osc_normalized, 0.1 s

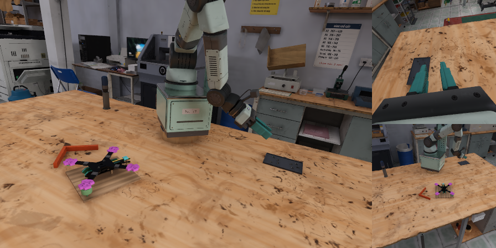R -223 353 920, -71 47 -53, 57 82 -4, 30. Camera 286 953 1220, -29 -88 -37, -96 29 7

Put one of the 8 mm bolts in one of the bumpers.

[-0.075, -0.039, -0.103, 0.026, 0.029, 0.019, 0.37]
